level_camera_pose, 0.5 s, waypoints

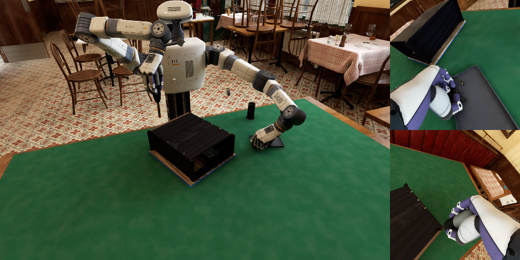R -172 368 865, 4 100 1, -50 3 -87, 25, tips 15 23 124, 24 62 126, 7 65 125, -11 44 56, -22 41 51. L 290 682 872, -1 99 16, 100 0 5, 6, tips 17 -32 106, 18 -63 108, 6 -43 74, -10 -40 66, -21 -39 60. Base. Camera 1441, -2 55 83, 100 4 0
R457592466504600501450503413025t500500500i500500500m500500500r500500500l500500500 L573671468499599516600500505006t500500500i500500500m500500500r500500500l500500500 B500500500

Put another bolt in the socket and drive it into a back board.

R457592466504600501450503413010t502525493i499492498m499486495l501500500 L573671468499599516600500505000t500495500i501505500
